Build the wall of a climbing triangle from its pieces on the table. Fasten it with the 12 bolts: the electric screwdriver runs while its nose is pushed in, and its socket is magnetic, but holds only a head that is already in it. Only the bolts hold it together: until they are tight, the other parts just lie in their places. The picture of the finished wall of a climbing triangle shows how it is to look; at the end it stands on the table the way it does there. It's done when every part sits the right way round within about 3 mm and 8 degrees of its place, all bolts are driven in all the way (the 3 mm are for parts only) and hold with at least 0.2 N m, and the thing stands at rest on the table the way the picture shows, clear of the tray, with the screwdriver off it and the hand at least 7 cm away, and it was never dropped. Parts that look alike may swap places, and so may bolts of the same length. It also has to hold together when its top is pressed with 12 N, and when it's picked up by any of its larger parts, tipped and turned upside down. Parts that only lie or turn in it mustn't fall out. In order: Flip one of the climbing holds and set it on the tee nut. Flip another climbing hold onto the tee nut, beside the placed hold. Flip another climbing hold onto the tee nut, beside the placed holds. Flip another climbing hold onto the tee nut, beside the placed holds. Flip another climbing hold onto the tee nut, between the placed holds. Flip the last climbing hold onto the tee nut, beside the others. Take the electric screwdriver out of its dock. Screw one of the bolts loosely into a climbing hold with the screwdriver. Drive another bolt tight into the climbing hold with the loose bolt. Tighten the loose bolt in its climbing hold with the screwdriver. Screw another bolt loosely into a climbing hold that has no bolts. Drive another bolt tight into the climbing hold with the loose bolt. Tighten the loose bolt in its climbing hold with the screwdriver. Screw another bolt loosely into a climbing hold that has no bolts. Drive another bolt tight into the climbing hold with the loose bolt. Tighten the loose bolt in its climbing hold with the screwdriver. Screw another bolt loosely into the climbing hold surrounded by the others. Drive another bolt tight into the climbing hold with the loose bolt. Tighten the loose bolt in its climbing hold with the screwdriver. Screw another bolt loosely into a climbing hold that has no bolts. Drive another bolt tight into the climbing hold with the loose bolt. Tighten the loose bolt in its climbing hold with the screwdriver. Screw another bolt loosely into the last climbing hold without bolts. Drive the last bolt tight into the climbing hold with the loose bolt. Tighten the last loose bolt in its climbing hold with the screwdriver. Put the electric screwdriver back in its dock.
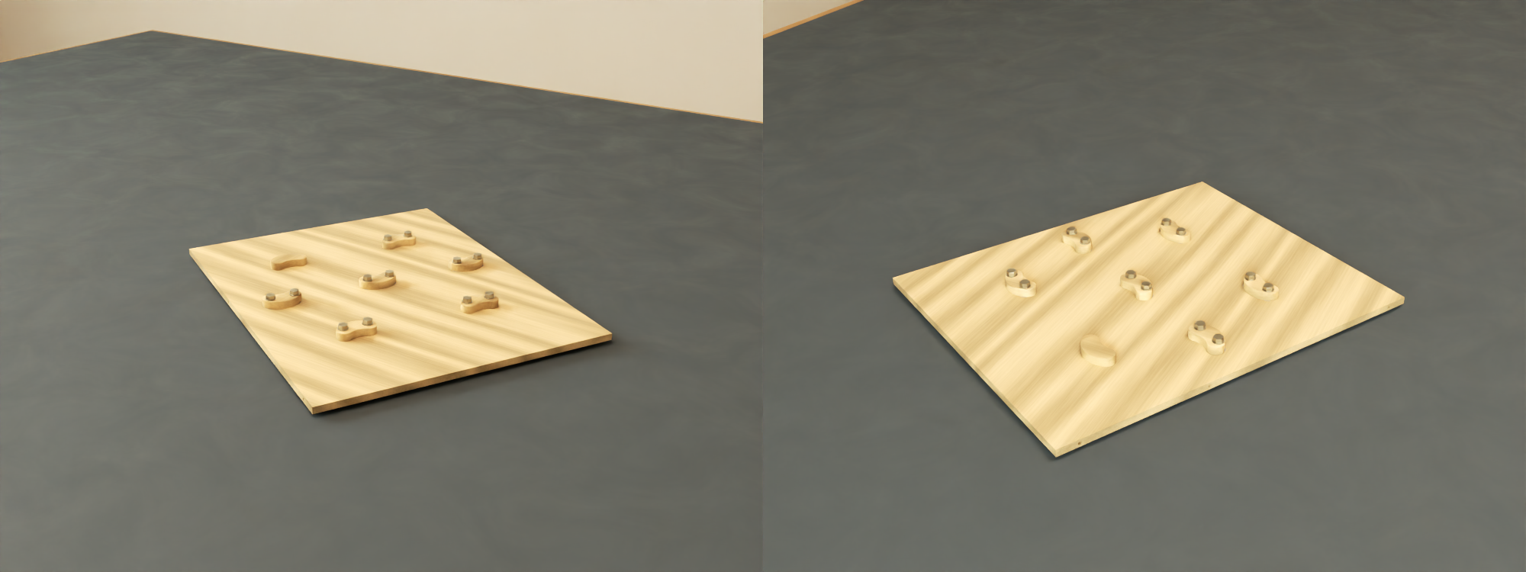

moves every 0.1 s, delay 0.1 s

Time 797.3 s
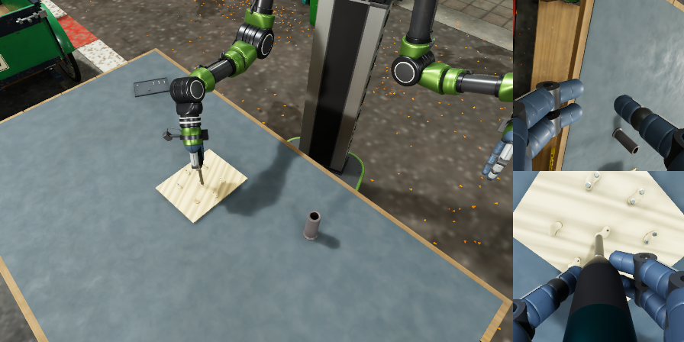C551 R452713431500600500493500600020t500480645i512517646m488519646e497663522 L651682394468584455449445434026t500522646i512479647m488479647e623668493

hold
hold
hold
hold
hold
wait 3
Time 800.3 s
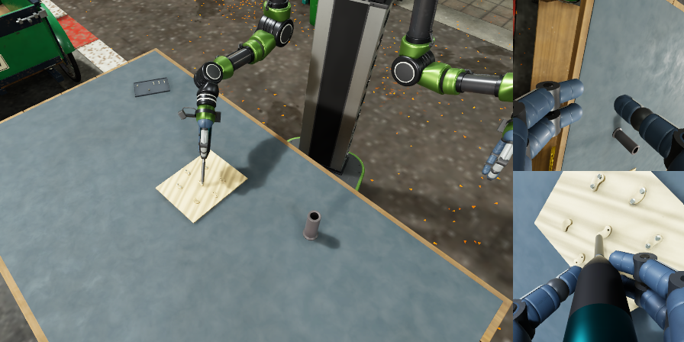C551 R455713444488589457491542590020t500480645i512517646m488519646e516669551 L651681394468584455449445434026t500522646i512479647m488479647e623668493

R484489528502505498500
R478490538504507497500
R472490547505509496500
R467490552506510496500
R465490555506510496500
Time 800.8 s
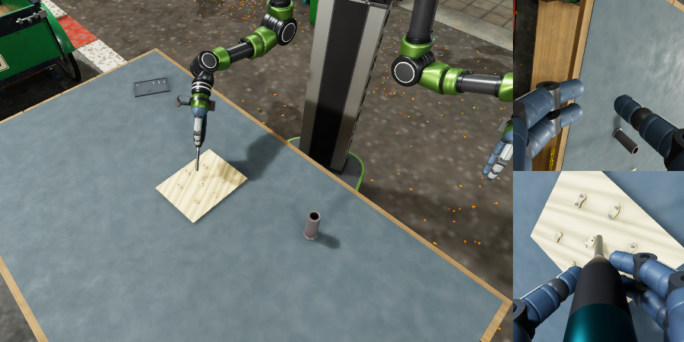C551 R449709455487591459498541591020t500481645i512517646m488519646e519669553 L651682394468584455449445434026t500522646i512479647m488479647e623668493

R465490557506510496500
R466490558507510496500
R466491559507511496500
R465492558507511496500
R463494558507511496500
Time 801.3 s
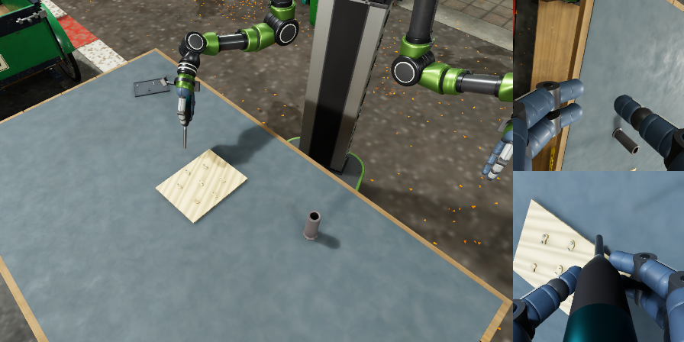C551 R436706476488594468512533593020t500481645i512517646m488519646e520669553 L651682394468584455449445434026t500522646i512479647m488479647e623668493

R462494558507511495500
R462495559507511495500
R462496559507511496500
R461497559507510496500
R461499558507510496500
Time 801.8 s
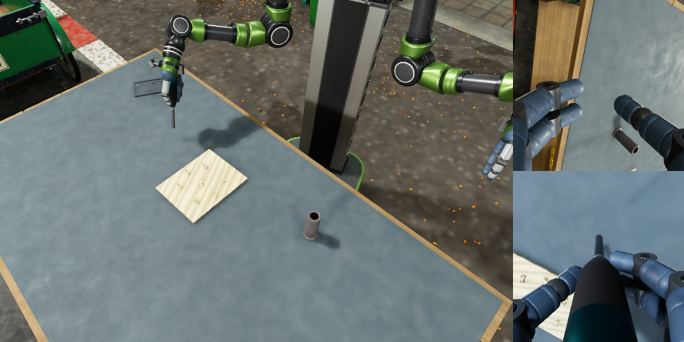C551 R422704499490597478528525593020t500481645i512517646m488519646e515669550 L651682394468584455449445434026t500522646i512479647m488479647e623668493

R461501557506510496500
R462504557507511496500
R463505557507511496500i500484493
R464505558507511496500
R464505559506511496500
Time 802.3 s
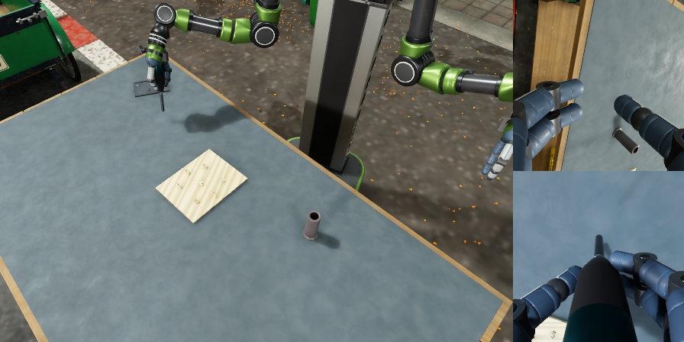C551 R408706521493599487542515590020t500481645i512517646m488519646e504668550 L651681394468584455449445434026t500522646i512479647m488479647e623668493

R463506559506510496500
R462507557506510496500
R463507555506510496500
R466506551506510496500
R472504543505508497500
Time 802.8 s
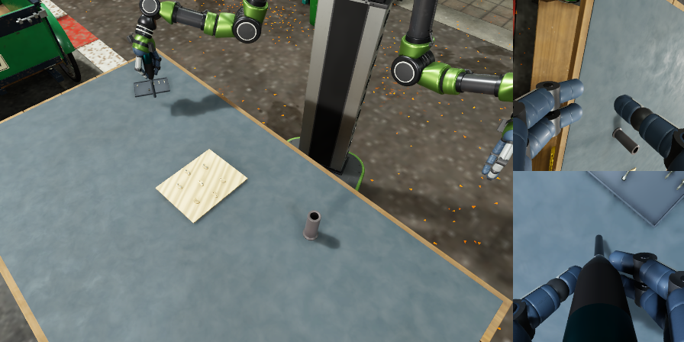C551 R393709543498600495554506584020t500481645i512517646m488519646e490665553 L651681394468584455449445434026t500522646i512479647m488479647e623668493

R479503534504506498500
R487501522
hold
R499498505501501500500
hold
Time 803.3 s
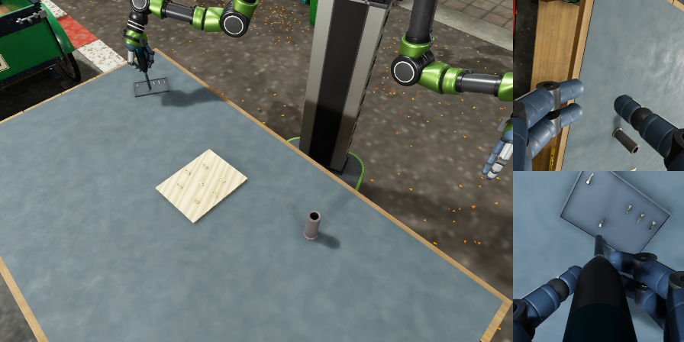C551 R385711556501600500561500580020t500481645i512517646m488519646e481662557 L651681394469584455449445434026t500522646i512479647m488479647e623668493

R501498501
hold
hold
hold
hold
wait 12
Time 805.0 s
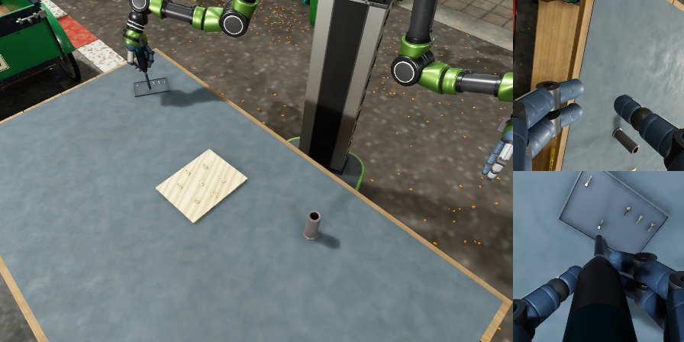C551 R385711556501600500561499579020t500481645i512517646m488519646e481662557 L651681394469584455449445434026t500522646i512479647m488479647e623668493

hold
hold
hold
hold
hold
hold
Rm500481492
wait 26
R499500502500496500500
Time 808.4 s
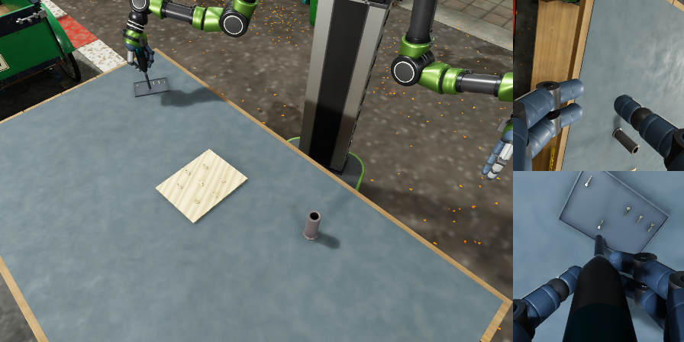C551 R385711556501600500561499579020t500481645i512517646m488519646e481662557 L651681394469584455449445434026t500522646i512479647m488479647e623668493

R496504505500491500500
R495507507500489500500
R495508506500489501500
R496507505500488501500
R495505505500485501500
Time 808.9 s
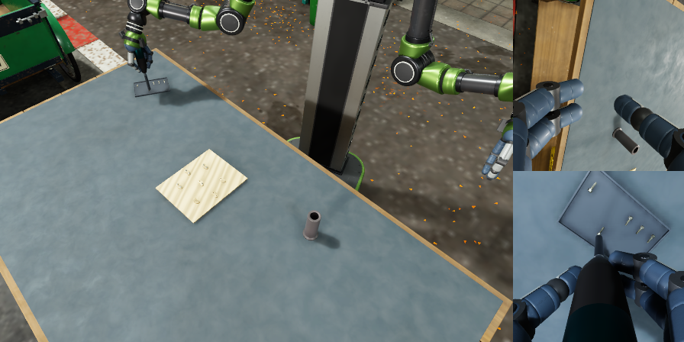C551 R383713558501600501552499585020t500481645i512517646m488519646e478661558 L651681394469584455449445434026t500522646i512479647m488479647e623668493

R494502507500478500500
R492500509500472500500
R490500511500467500500
R489500511500464500500i500484493
R489500510500463500500
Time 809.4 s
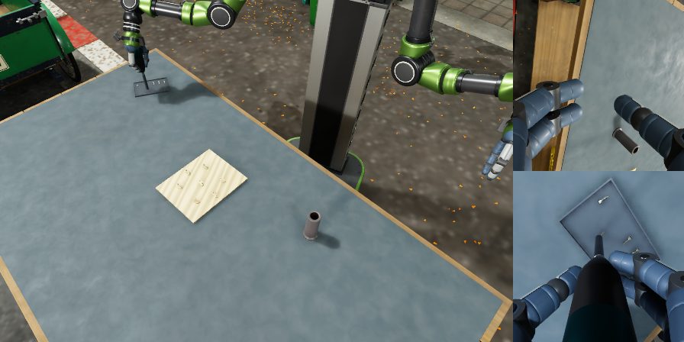C551 R380714561500600501522499598020t500481645i512517645m488519646e470656560 L651682394468584455449445434026t500522646i512479647m488479647e623668493

R489500510500463500500
R489500510499469500500
R488500510500477500500
R489499510500487500500
R489499511
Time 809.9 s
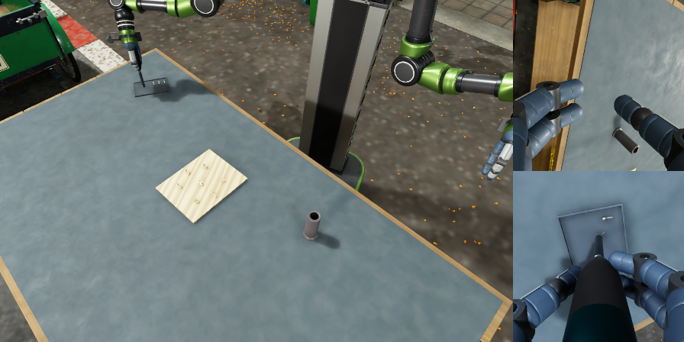C551 R376715564500600501480499598020t500481645i512517645m488518646e457647564 L651682394468584455449445434026t500522646i512479647m488479647e623668493

R489499512
R489499512500499500500
R489500512
R489500511
R490500509
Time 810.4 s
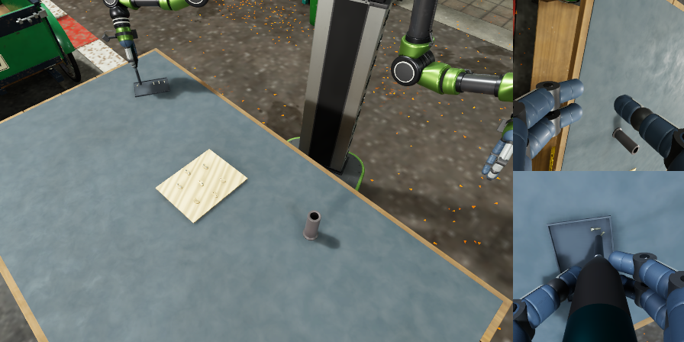C551 R371714569500600501476499597020t500480645i512517645m488518646e449639566 L651681394468584455449445434026t500522646i512479647m488479647e623668493

R491499505
R493498503
R494496501
R496494501
R498491502
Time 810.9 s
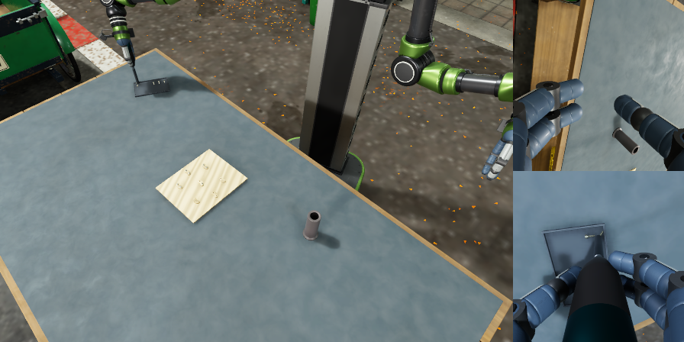C551 R368714570500600501476500597020t500480645i512517645m488518646e444633568 L651681394469584455449445434026t500522646i512479647m488479647e623668493

R502491502500501502500
R505492503498504504500
R511493505495508508500
R518494507492513513500
R526496510488518519500
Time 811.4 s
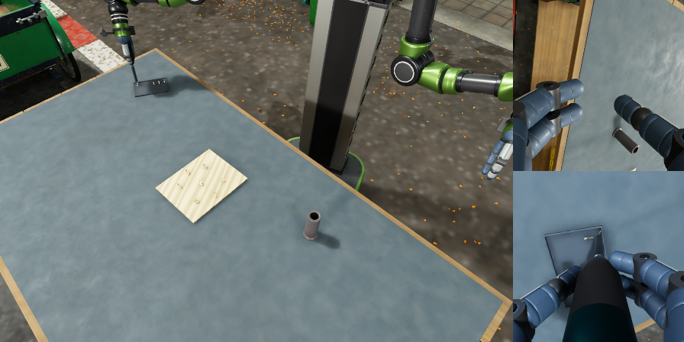C551 R369712571495600498481501598020t500480645i512517645m488518646e448638568 L651681394469584455449445434026t500522646i512479647m488479647e623668493

R534498511484523525500
R539502509481527529500
R542506507480530532500
R542511503479532533500
R542517499479533533500
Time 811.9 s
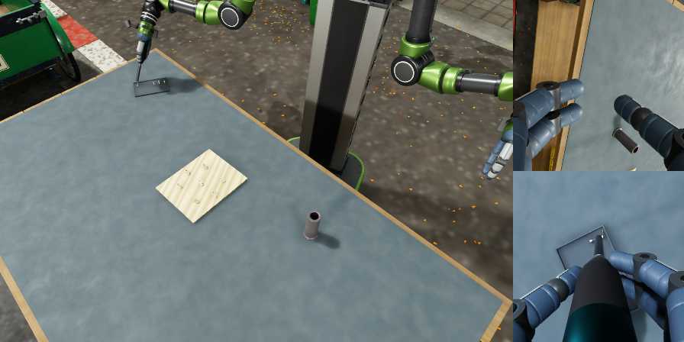C551 R381713574459590485510521597020t500481645i512517645m488518646e480661566 L651681394469584455449445434026t500522646i512479647m488479647e623668493

R540522495479532533500
R537527492480531532500
R532530491481530530500
R527531490483527526500
R521528492486523521500
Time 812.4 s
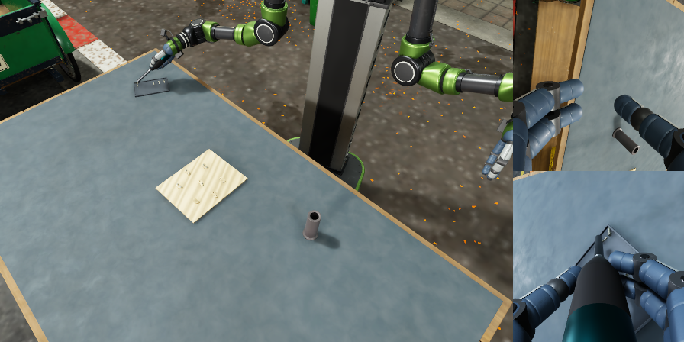C551 R394721571420559489530555578020t500481645i512517645m488518646e512669553 L651681394469584455449445434026t500522646i512479647m488479647e623668493

R515522494490518516500
R510515496494512510500
hold
hold
hold
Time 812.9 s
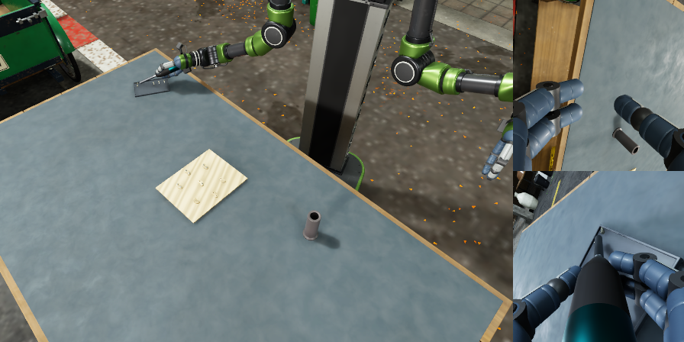C551 R398728569410543500533568565020t500481645i512517645m488518646e519669549 L651681394468584455449445434026t500522646i512479647m488479647e623668493

hold
hold
hold
hold
R500499501
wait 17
R500500501i500484494
R499501503
R498503504
R497504505
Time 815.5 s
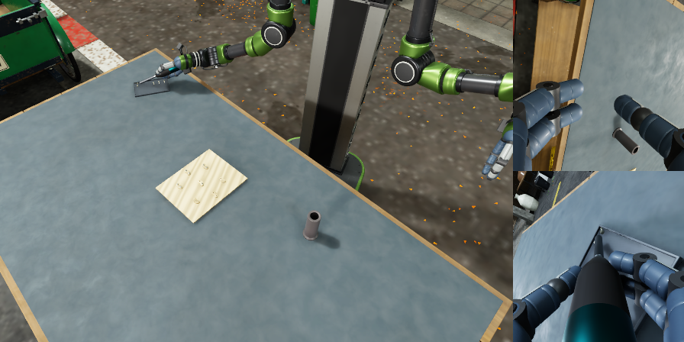C551 R398729569410543500533569565020t500481645i512517645m488518646e518669549 L651681394468584455449445434026t500522646i512479647m488479647e623668493

R496504505
R495503505
R495503503
R495502502
R496501501
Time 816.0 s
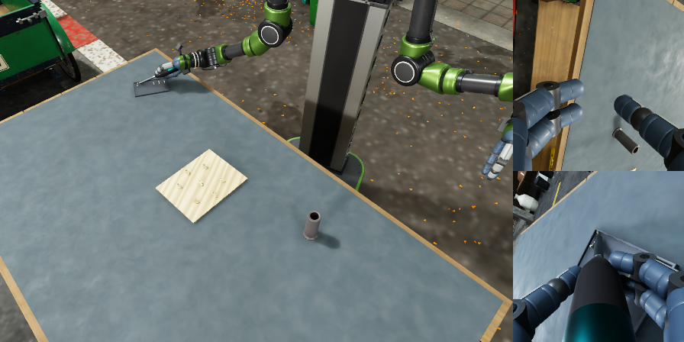C551 R396730571410543500533569565020t500481645i512517646m488518646e515669551 L651681394468584455449445434026t500522646i512479647m488479647e623668493

R496500501
R496500501
hold
R497500502
R498500502
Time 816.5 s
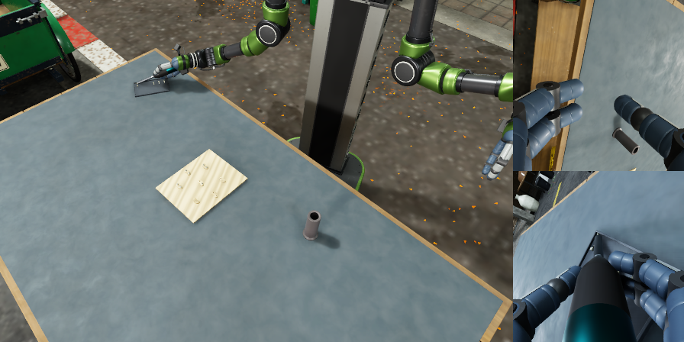C551 R395731571410543500533569565020t500481645i512517645m488518646e513669552 L651682394468584455449445434026t500522646i512479647m488479647e623668493

R498500503502499499500
R499500502510495499500
R499499502521490499500
R499499501532485500500
R499499501541481500500
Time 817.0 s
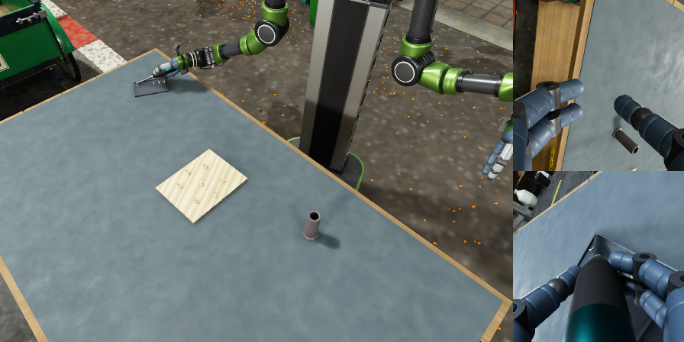C551 R394731571410543500530563572020t500481645i512517645m488518646e513669552 L651682394468584455449445434026t500522646i512479647m488479647e623668493

R499499501545479500500
R500499501547478500500
R500499500548478500500
R501499500548477500500
R500500500548477500500
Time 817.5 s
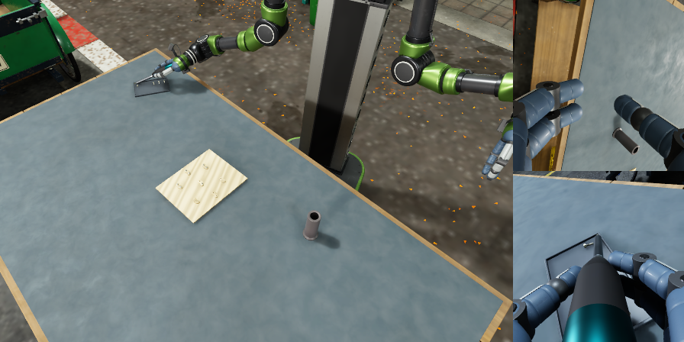C551 R394730571409542501506512599020t500481645i512517645m488518646e512669553 L651681394468584455449445434026t500522646i512479647m488479647e623668493

R500500500548478500500
R500500500548478500500
R501500500546479500500
R501500500539482500500
R502500500528487499500
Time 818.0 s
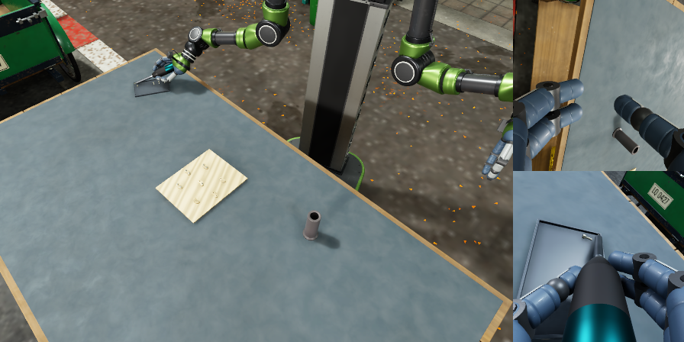C551 R394731570409541501478450584020t500481645i512517645m488518646e514669552 L651681394468584455449445434026t500522646i512479647m488479647e623668493

R502499501512495499500
R502499501495503499500
R502499501477511499500
R501499502465516498500
R500498502461518498500
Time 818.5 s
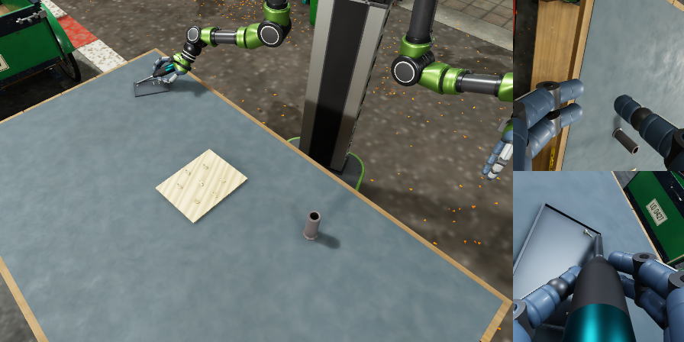C551 R394731570409541501473439574020t500481645i512517645m488518646e515669551 L651681394468584455449445434026t500522646i512479647m488479647e623668493

R499499503461518499500
R499499502463517499500
R499499502464517499500
R499499502461518499500
R500499502457520499500
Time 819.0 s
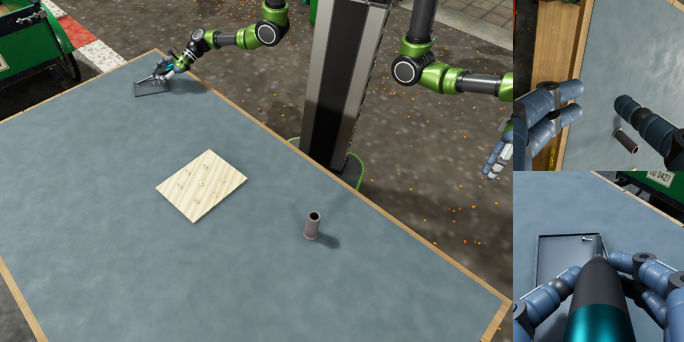C551 R394730571409542501493484598020t500481645i512516645m488518646e513669552 L651682394468584455449445434026t500522646i512479647m488479647e623668493

R500500502454522499500
R500500502453523498500
R501500502453523498500
R501500502455521499500m500482493
R502499501464517499500
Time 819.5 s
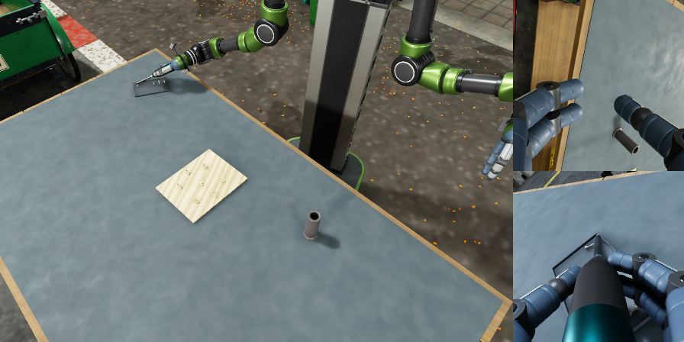C551 R394730571410544501521542588020t500481645i512516645m488518646e512669553 L651681394468584455449445434026t500522646i512479647m488479647e623668493

R503497501475512499500
R504495500486507499500
R504493500
R503491500498501499500
R502487500500499498500
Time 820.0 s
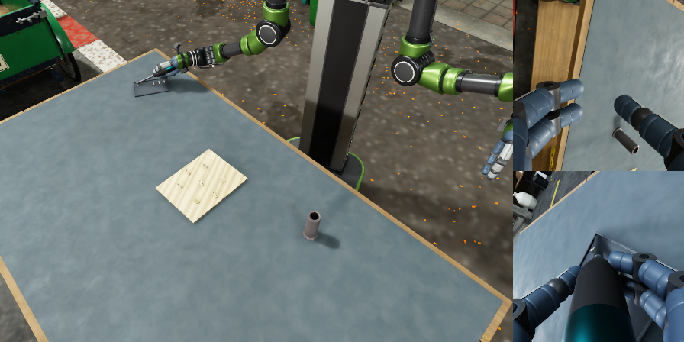C551 R395730571410544500534568565020t500481645i512516645m488518646e514669551 L651681394468584455449445434026t500522646i512479647m488479647e623668493

R499483499503496495500
R497478498504493490500
R493474497507490484500
R490470495509487479500
R484468492511484474500
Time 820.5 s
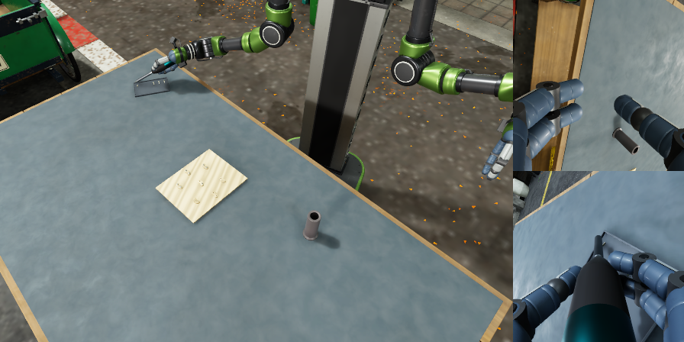C551 R394724570415552496535563569020t500481645i512516645m488518646e517669550 L651681394468584455449445434026t500522646i512479647m488479647e623668493

R479467490513482471500
R474468487514480467500
R470469485515479464500
R467471481516478461500
R465473478517478461500
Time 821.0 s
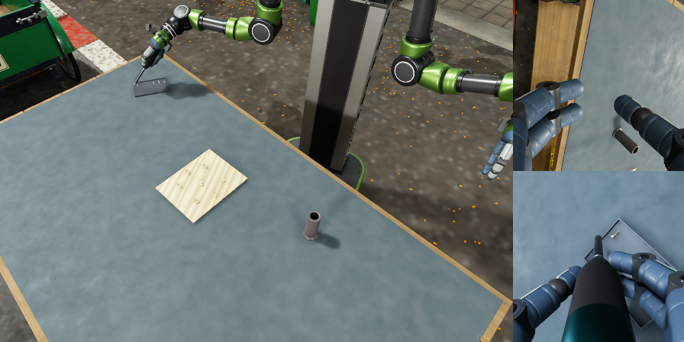C551 R386713565442581489534537586020t500481645i512516645m488518646e504668555 L651681394468584455449445434026t500522646i512479647m488479647e623668493

R465477475516478462500
R467480473515479465500
R474484476512483471500
R481487481509487479500
R490491488505492487500
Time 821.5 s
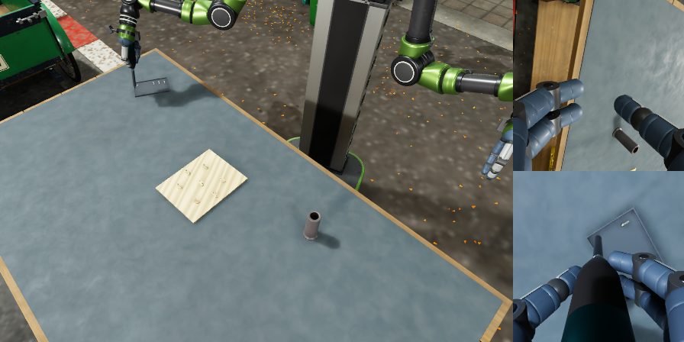C551 R373706556489599497518505598019t500481645i512516645m488518646e468655560 L651681394469584455449445434026t500522646i512479647m488479647e623668493

hold
hold
hold
hold
R501498500500500501500
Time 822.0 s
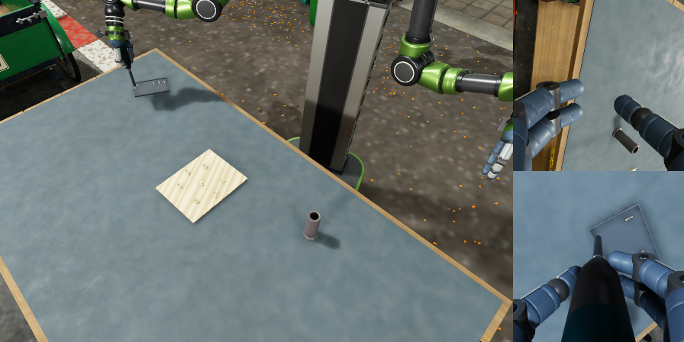C551 R371704553501600501511499599019t500481645i512516645m488518646e458649559 L651681394469584455449445434026t500522646i512479647m488479647e623668493

hold
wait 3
R501498501
hold
hold
hold
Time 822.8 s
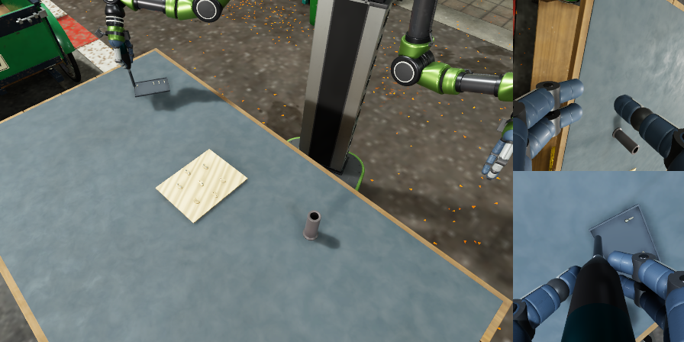C551 R371704553500600501511499599019t500481645i512516645m488518646e458649559 L651681394469584455449445434026t500522646i512479647m488479647e623668493

hold
hold
hold
hold
hold
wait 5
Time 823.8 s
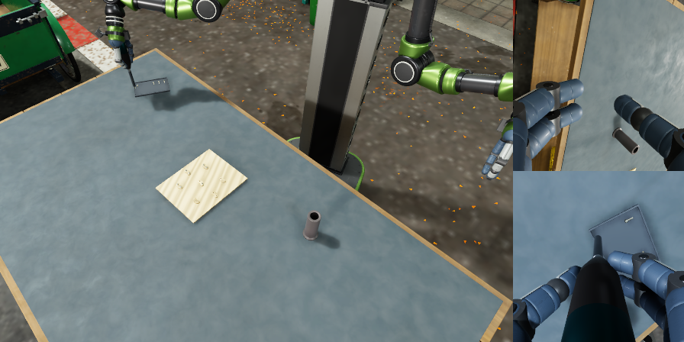C551 R371704553500600501511499599019t500481645i512516645m488518646e458649559 L651681394469584455449445434026t500522646i512479647m488479647e623668493

hold
hold
hold
hold
hold
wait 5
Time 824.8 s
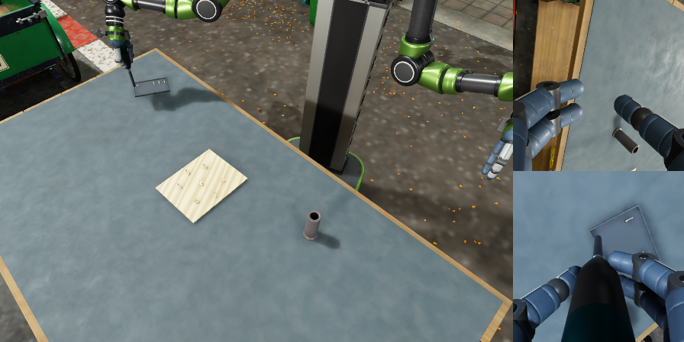C551 R371704553500600501511499599019t500481645i512516645m488518646e458649559 L651681394469584455449445434026t500522646i512479647m488479647e623668493

hold
hold
hold
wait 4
R502498500
R506498494
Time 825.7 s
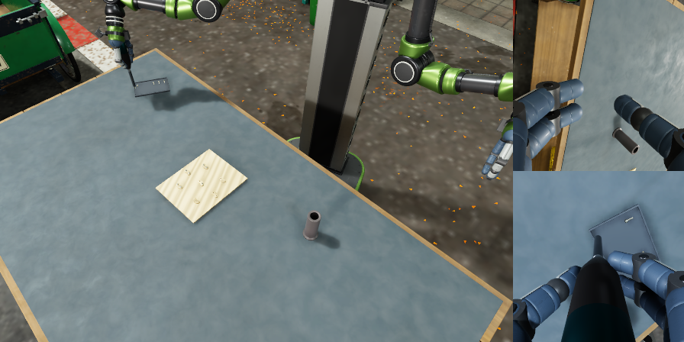C551 R371704553500600501511499599019t500481645i512516645m488518646e458649559 L651681394469584455449445434026t500522646i512479647m488479647e623668493

R511498486500499500500
R520498474
R527498463500498500500
R535498454500498500500
R539498448500498500500
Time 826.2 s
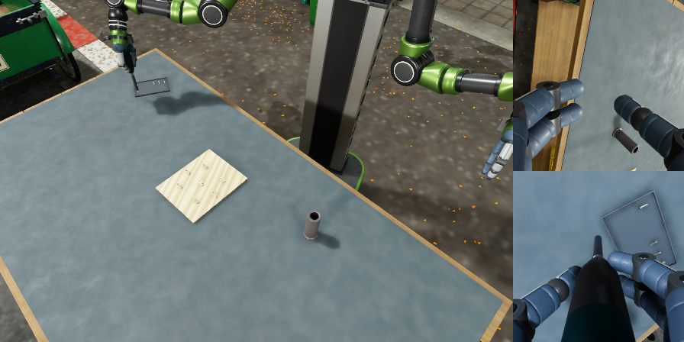C551 R376704544500600501510499599019t500481645i512516645m488518646e463652556 L651681394469584455449445434026t500522646i512479647m488479647e623668493

R541498445500498500500
R541499443499498500500
R542499443499497500500
R543498442
R543498442500497500500
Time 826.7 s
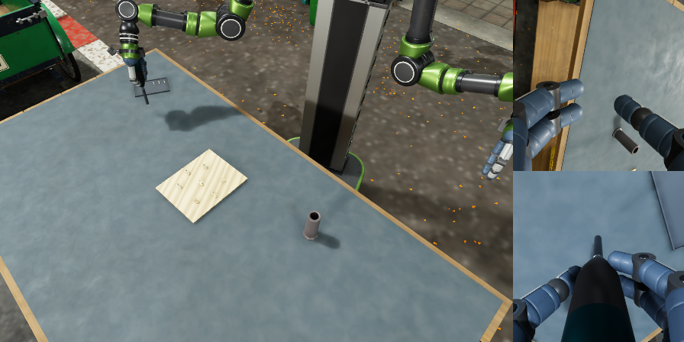C551 R391705523500600501507499600019t500481645i512516645m488518646e476660548 L651681394469584455449445434026t500522646i512479647m488479647e623668493

R543497442
R543498442500497500500
R543499442
R543500442499497500500
R542500442
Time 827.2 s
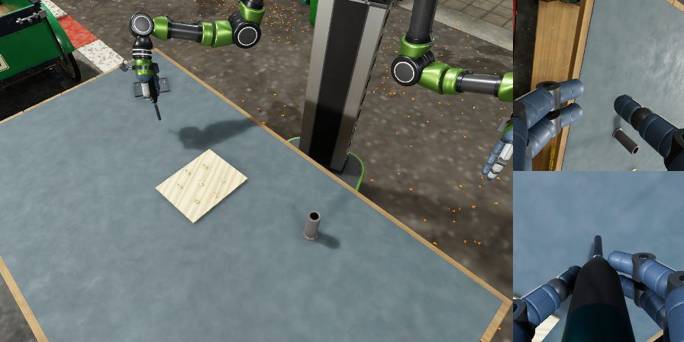C551 R407704499500600502504498600019t500481645i512516645m488518646e488664543 L651681394469584455449445434026t500522646i512479647m488479647e623668493

R541499442499497500500
R542499443
R542499443499497500500
R542499443
R542499443499497500500
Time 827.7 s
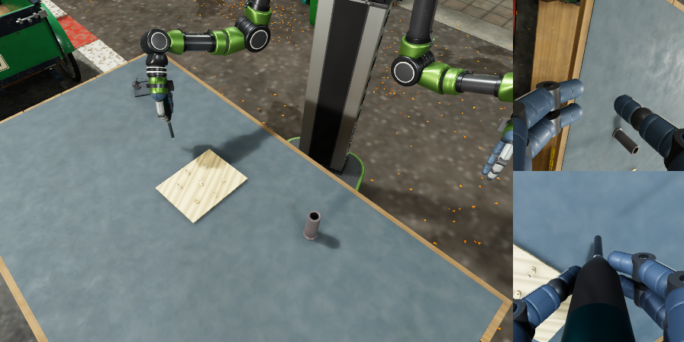C551 R423705477500600502500498600019t500481645i512516645m488518646e495666538 L651682394469584455449445434026t500522646i512479647m488479647e623668493

R542498443
R542498443499497500500
R542498443
R542499443499498500500
R541499443499498500500
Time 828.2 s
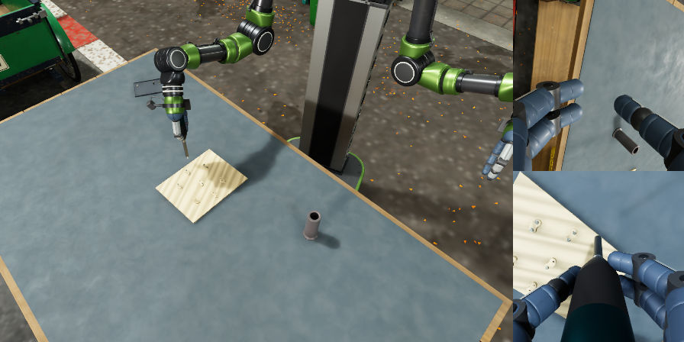C551 R439705454500600502497498600019t500481645i512516645m488518646e498666533 L651682394469584455449445434026t500522646i512479647m488479647e623668493

R538501448500498500500
R534502454499498500500
R526504466499498500500
R519505478
R510503488
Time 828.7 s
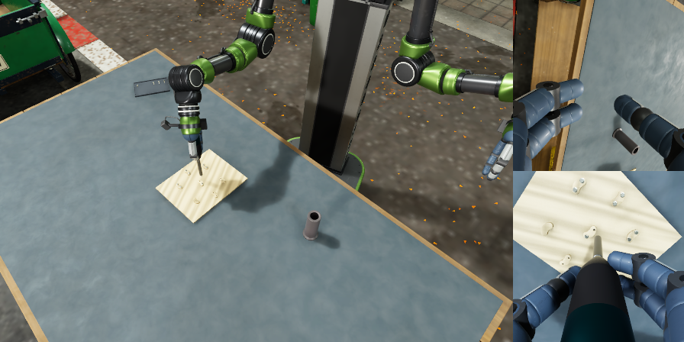C551 R451706435499600501494499600019t500481645i512516645m488518646e498664524 L651682394468584455449445433026t500522646i512479647m488479647e623668493

hold
hold
hold
hold
hold
hold
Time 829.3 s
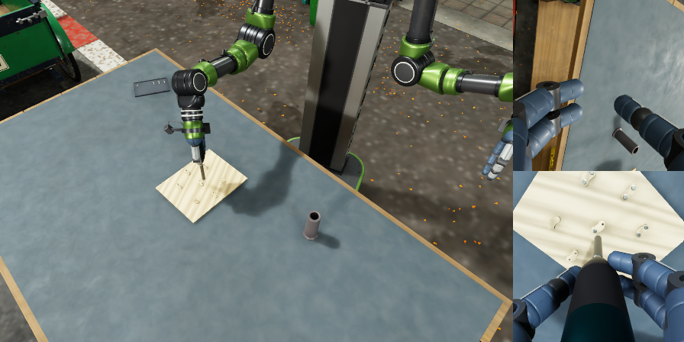C551 R453707433499600501494499600019t500481645i512516645m488518646e499663523 L651682394468584455449445434026t500522646i512479647m488479647e623668493

hold
hold
hold
hold
hold
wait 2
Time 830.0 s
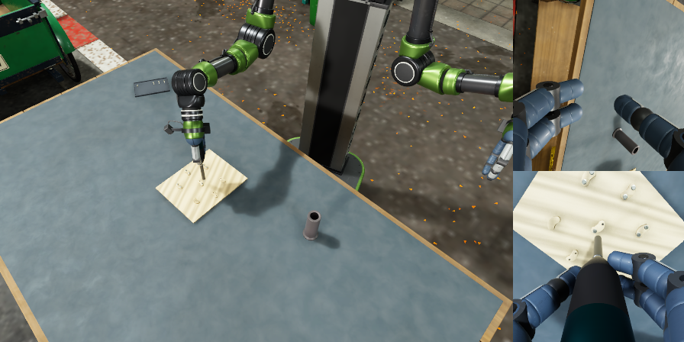C551 R453707433499600501494499600019t500481645i512516645m488518646e499663523 L651682394468584455449445434026t500522646i512479647m488479647e623668493

hold
hold
hold
hold
hold
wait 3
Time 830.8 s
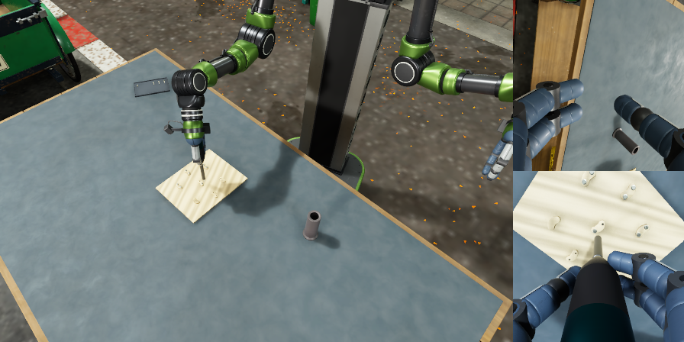C551 R453707433499600501494499600019t500481645i512516645m488518646e499663523 L651682394468584455449445434026t500522646i512479647m488479647e623668493

hold
R498500502
R496501504
R492502505
R491504506
R490504506
R491503506
